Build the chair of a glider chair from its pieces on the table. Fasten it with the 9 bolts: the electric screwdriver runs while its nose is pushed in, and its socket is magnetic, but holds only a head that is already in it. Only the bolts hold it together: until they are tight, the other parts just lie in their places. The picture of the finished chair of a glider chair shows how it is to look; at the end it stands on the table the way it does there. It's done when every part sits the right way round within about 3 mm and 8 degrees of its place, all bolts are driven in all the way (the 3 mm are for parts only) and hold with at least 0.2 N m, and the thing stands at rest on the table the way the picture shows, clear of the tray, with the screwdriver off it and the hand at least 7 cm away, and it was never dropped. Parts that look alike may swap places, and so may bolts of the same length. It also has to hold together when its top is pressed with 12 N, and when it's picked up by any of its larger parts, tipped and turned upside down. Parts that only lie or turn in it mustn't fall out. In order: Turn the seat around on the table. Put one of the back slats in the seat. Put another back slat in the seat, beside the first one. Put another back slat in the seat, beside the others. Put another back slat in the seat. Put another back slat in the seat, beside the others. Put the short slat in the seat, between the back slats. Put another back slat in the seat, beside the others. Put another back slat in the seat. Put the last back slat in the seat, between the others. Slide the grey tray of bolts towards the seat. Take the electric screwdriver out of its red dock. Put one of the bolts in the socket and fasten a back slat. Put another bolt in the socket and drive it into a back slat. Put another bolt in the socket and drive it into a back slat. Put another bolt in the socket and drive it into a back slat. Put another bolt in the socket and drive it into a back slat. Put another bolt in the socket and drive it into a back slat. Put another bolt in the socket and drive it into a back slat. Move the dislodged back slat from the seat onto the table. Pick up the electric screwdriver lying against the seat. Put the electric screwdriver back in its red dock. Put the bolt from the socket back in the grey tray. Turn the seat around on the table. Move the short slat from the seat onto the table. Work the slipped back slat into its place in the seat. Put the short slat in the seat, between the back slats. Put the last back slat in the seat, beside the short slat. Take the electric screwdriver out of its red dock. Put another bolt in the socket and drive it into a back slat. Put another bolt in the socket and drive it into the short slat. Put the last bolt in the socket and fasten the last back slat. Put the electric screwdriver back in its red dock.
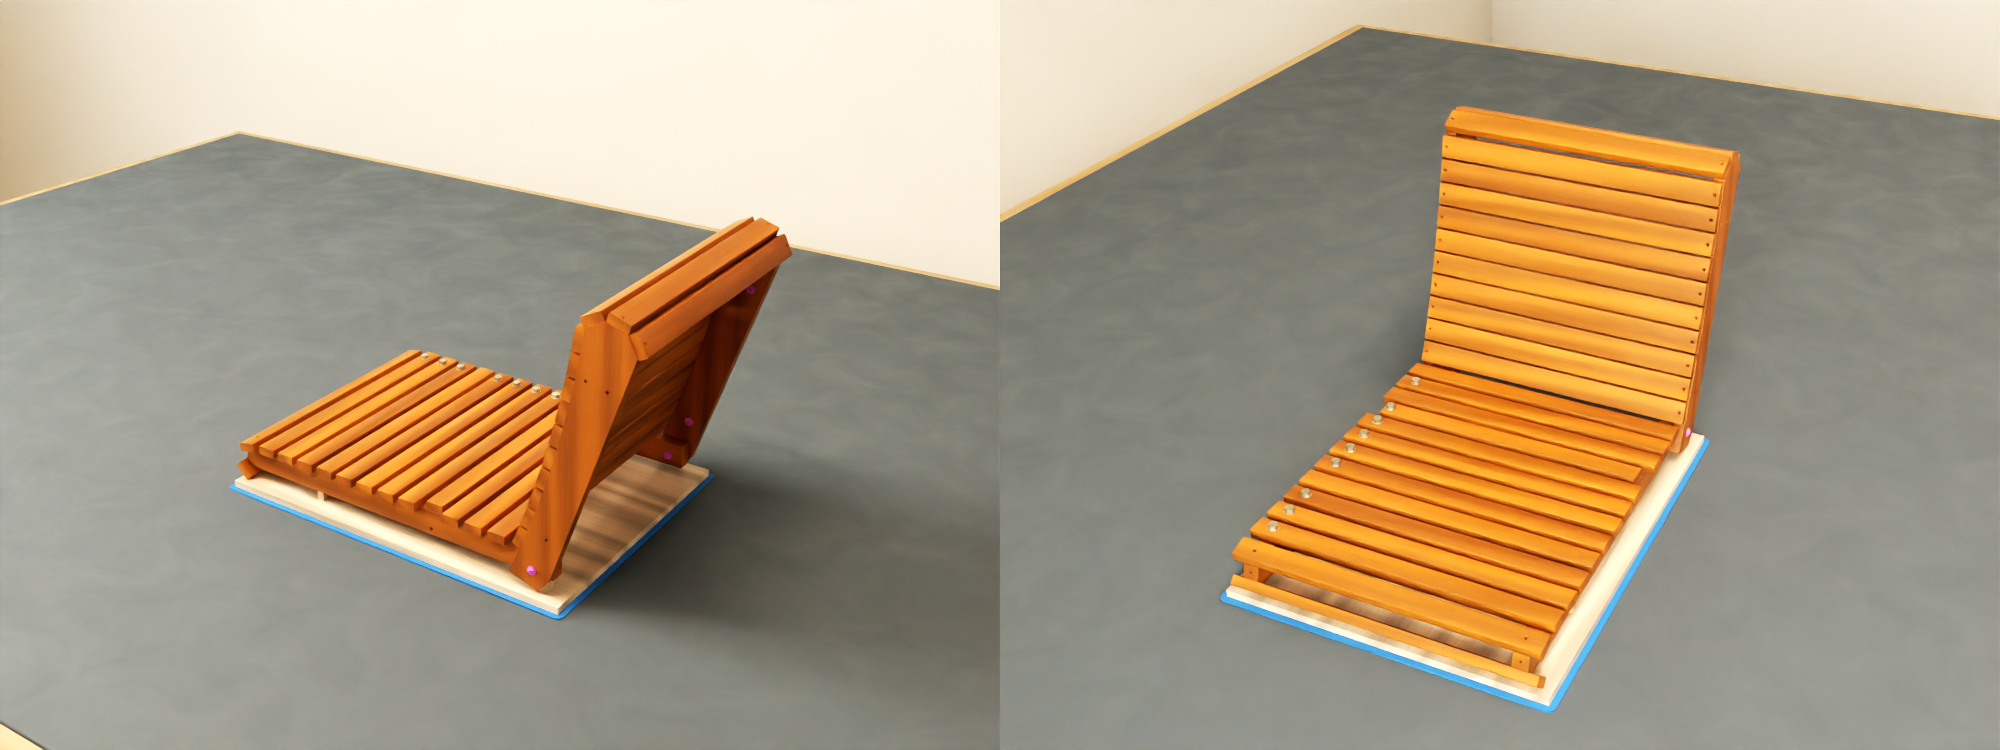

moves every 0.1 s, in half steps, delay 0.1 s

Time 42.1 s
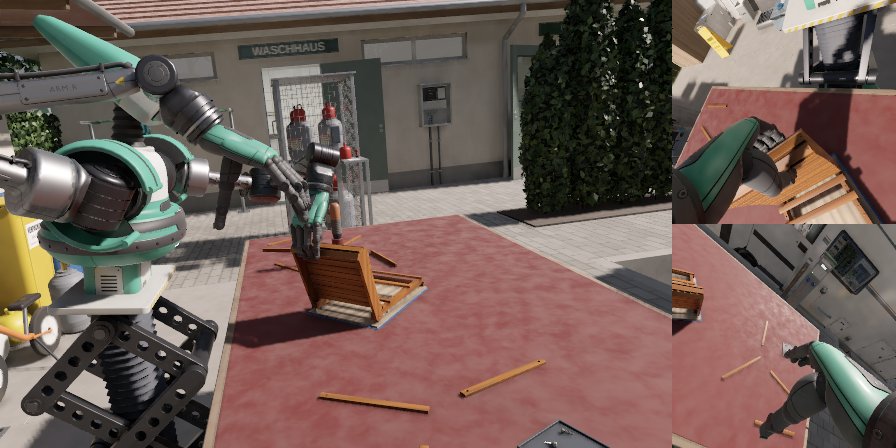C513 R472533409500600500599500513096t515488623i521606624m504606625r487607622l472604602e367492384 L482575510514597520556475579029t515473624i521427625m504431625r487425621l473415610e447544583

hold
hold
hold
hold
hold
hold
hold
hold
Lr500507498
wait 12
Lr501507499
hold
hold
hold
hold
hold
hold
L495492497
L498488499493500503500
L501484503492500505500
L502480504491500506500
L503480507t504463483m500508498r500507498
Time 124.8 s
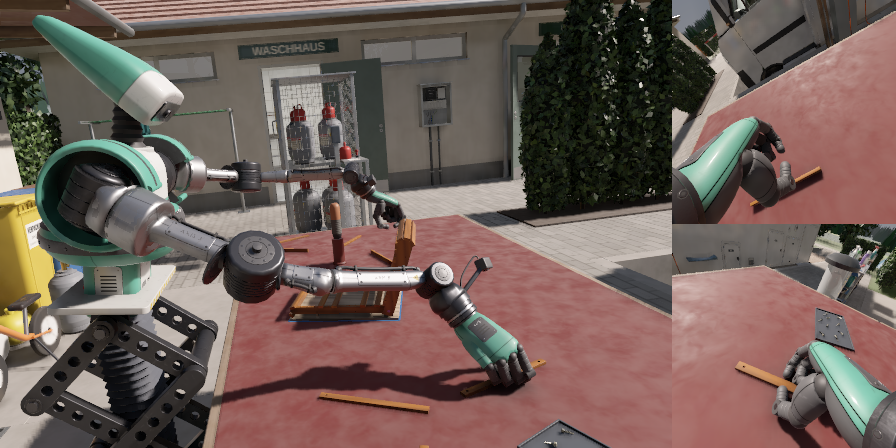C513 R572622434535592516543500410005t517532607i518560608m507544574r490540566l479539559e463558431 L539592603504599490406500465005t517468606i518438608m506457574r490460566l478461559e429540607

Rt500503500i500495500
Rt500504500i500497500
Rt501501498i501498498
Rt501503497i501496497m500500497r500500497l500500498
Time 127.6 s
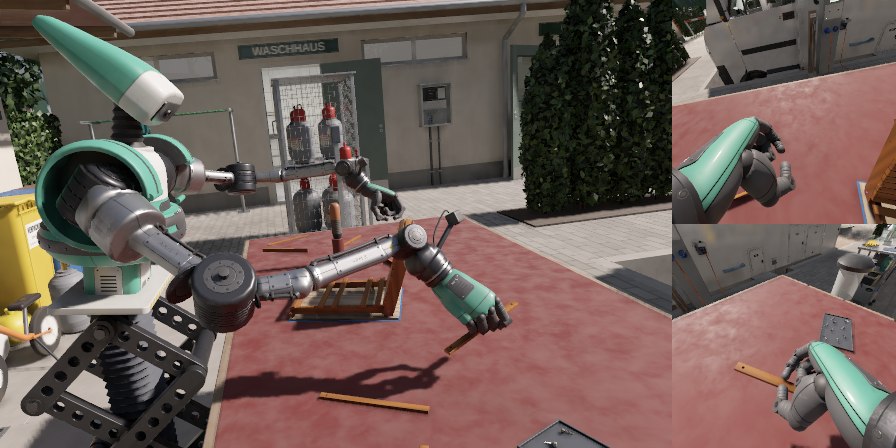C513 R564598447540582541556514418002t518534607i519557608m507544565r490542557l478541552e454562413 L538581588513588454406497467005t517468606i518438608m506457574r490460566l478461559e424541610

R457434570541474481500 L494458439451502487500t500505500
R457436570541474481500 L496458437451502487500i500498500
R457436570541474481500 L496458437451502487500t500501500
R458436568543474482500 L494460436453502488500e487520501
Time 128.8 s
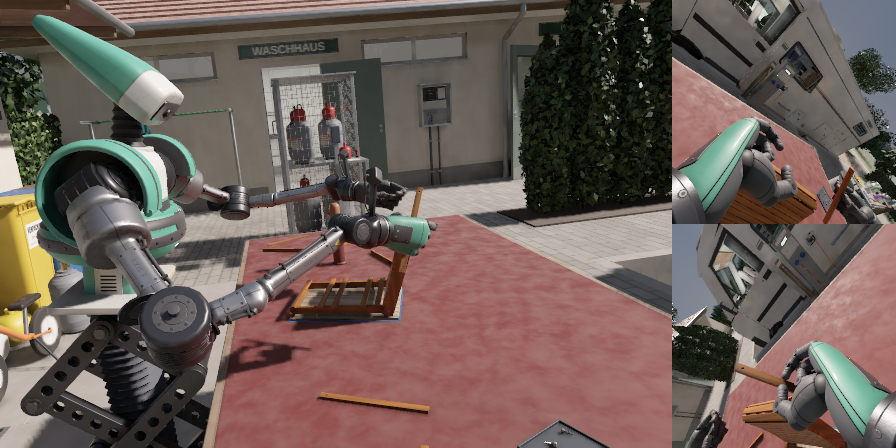C513 R538557491518507598594528480002t518534607i519557608m507544565r490542557l478541552e439569400 L535554547524506403403493476013t517473607i518433608m506457574r490460566l478461559e418559606

R462440573538476482500e517502518 L497468443460502488500
R464444570537478484500 L499470447465500491500
R466446564534480484500 L501474451471500493500
R471450560530480486500 L501476455476500494500
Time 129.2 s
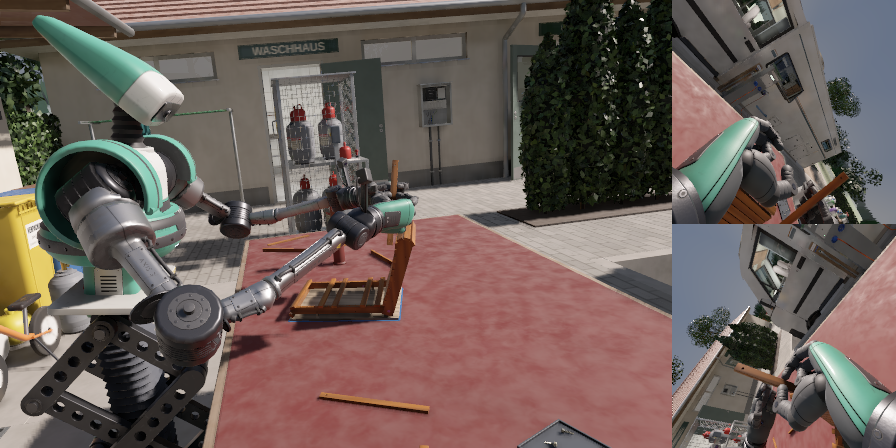C513 R531545506502480598598519502002t518534607i519557608m507544565r490542557l478542552e442570404 L535546536523479405403494478013t517473607i518433608m506457574r490460566l478461559e419571596

R473456552527482489500 L502482461482500495500
R479464543524486489500 L502484468488500497500
R483470534518490490500t500503499i500495497 L503486473492500497500
R485478526514492493500 L504490476
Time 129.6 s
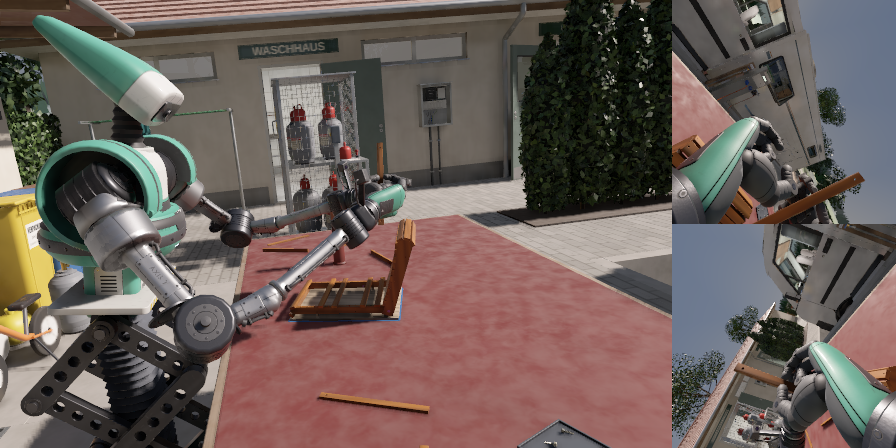C513 R525536515489464592598509516002t518534607i519557608m507544565r490542557l478542552e442579418 L535542529522467408402495479013t517473607i518433608m506457574r490460566l478461559e421576588

R490482520510494495500 L502492482
R493490510507496497500
R498496503 L499498497
hold
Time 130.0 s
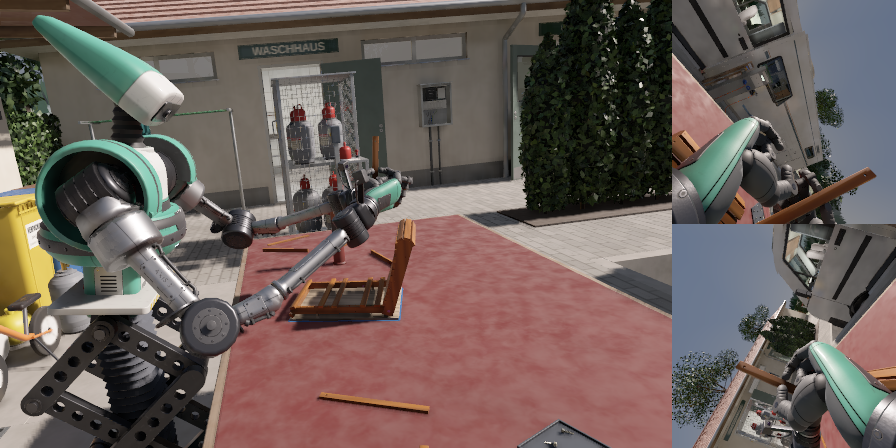C513 R523533519484459590598505520002t517533607i519556608m507544565r490542557l478541552e441582427 L536541526521466408402495479013t517473607i518433608m506457574r490460566l478461559e423576586

Rt501504498
hold
hold
hold
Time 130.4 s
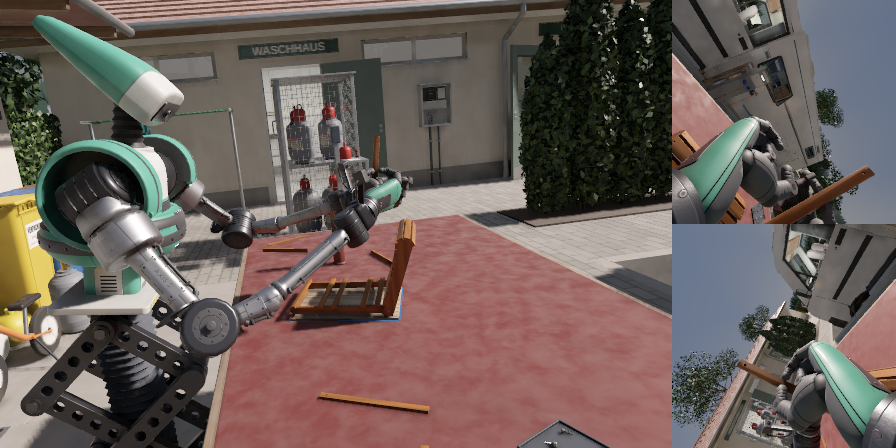C513 R523533519484458590598505520002t518533607i519556608m507544565r490542557l478541552e441582427 L536541526521466408402495479013t517473607i518433608m506457574r490460566l478461559e423576586

Rt500504497
hold
hold
Rt499504498
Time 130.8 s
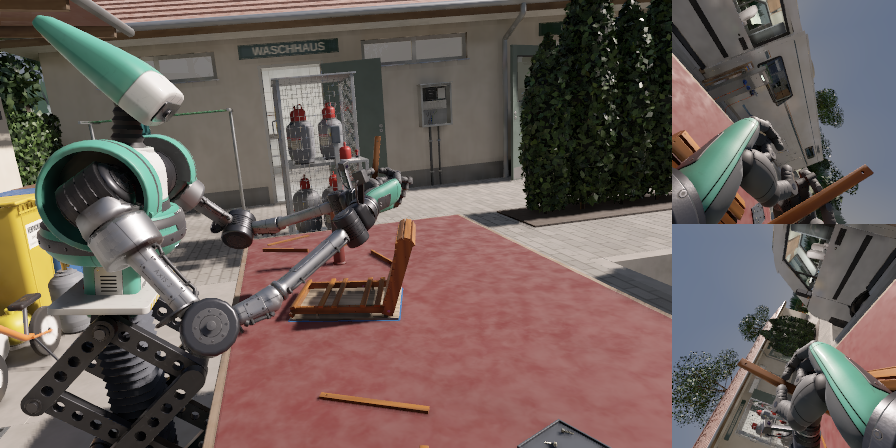C513 R523533519484459590598505520002t518533607i519556608m507544565r490542557l478541552e441582427 L536541526521466408402495479013t517473607i518433608m506457574r490460566l478461559e423576586

hold
hold
hold
hold
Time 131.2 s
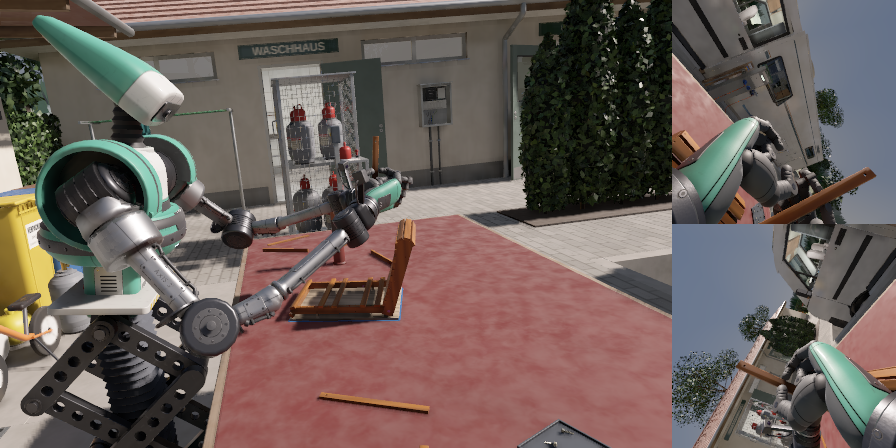C513 R523533519484459590598505520002t518533607i519556608m507544565r490542557l478541552e441582427 L536541526521466408402495479013t517473607i518433608m506457574r490460566l478461559e423576586

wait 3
Ri501496498
hold
Rt500504497
hold
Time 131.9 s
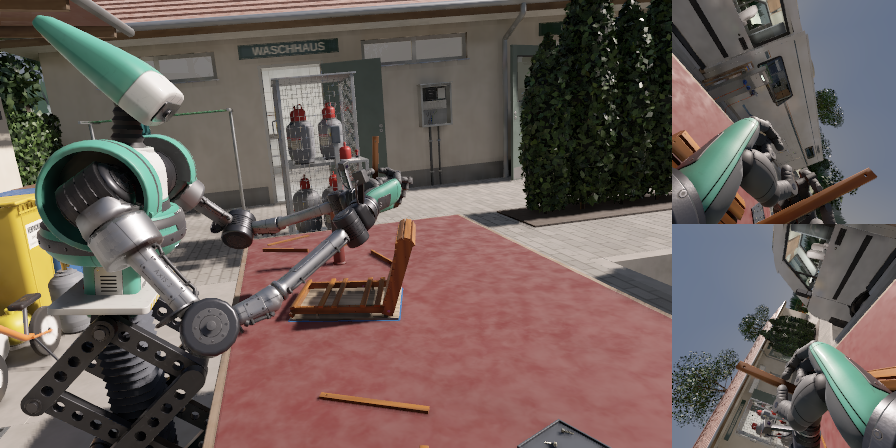C513 R523533519484459590598505520002t517533607i519556608m507544565r490542557l478541552e441582427 L536541526521466408402495479013t517473607i518433608m506457574r490460566l478461559e423576586

hold
hold
hold
hold
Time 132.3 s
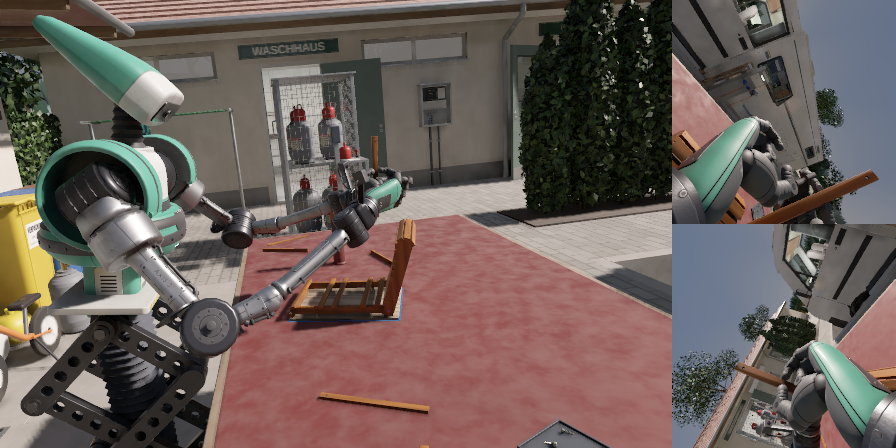C513 R523533519484459590598505520002t517533607i519557608m507544565r490542557l478541552e441582427 L536541526521466408402495479013t517473607i518433608m506457574r490460566l478461559e423576586

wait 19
R497506498500496507500
R492512497499490516500
R484520495499484528500
R480526494499478535500
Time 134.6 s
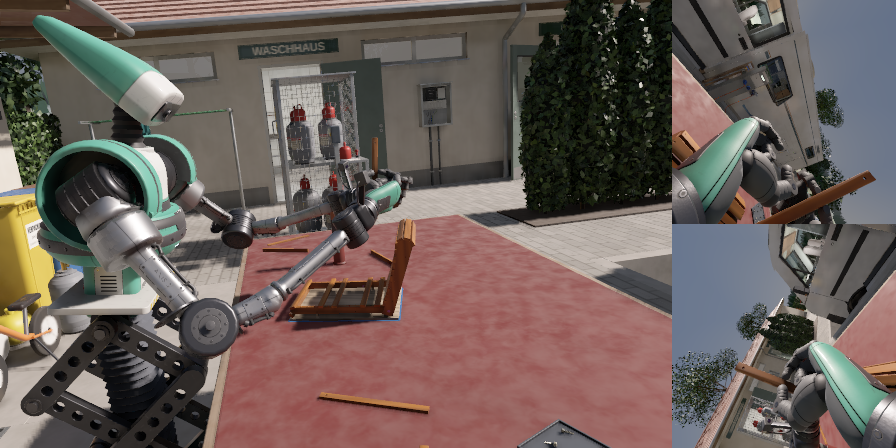C513 R523534518483458589597510523002t517533607i519557608m507544565r490542557l478541552e441582425 L536541526521466408402495479013t517473607i518433608m506457574r490460566l478461559e423576586

R475534491498472544500
R472538491498468551500
R471542490498466554500
R471542490499464557500
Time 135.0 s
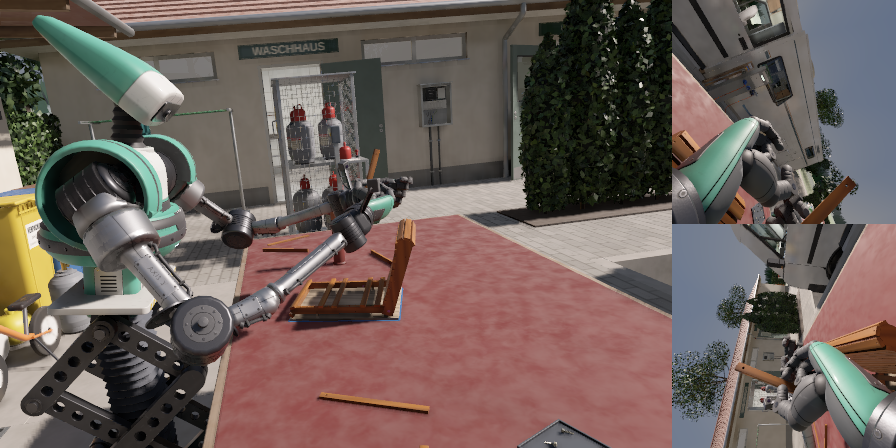C513 R518540517481453586584537539002t517533607i519557608m507544565r490542557l478541552e441578416 L536541526521466408402495479013t517473607i518433608m506457574r490460566l478461559e423576586

R468544491499464557500 L495504511501502498500
R468544491497464555500e502482475 L490510522505502496500e487502508
R468546491497464555500 L479514522513502487500
R468542491497464555500 L470510509523504477500
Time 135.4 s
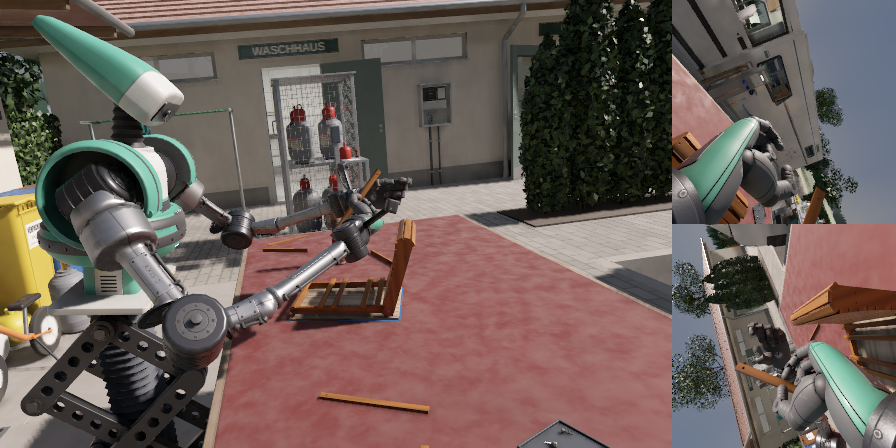C513 R512549515481446582552565555002t517533607i519557608m507544565r490542557l478541552e441575411 L535542527520467408402496480013t517473607i518433608m506457574r490460566l478461559e422577587

R468544491499466557500 L461510491534508467500
R469542489498466554500 L455506478541510460500
R469542489499466552500 L453506469543512456500
R471538490499468549500 L453504467544512455500
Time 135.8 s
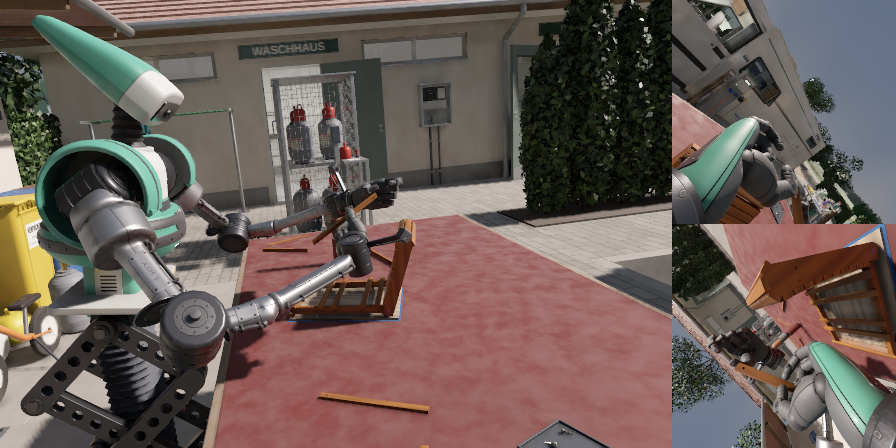C513 R505558513484440578510578562002t517533607i519557608m507544565r490542557l478541552e441574409 L527545527511484402403520486013t517473607i518433608m506457574r490460566l478461559e419579586

R474534492499470545500 L453504467546512456500e498496511
R478528493500474540500 L450504467546510456500
R480524494500478533500 L451504465546512456500
R482520495499482528500 L449504464546512456500
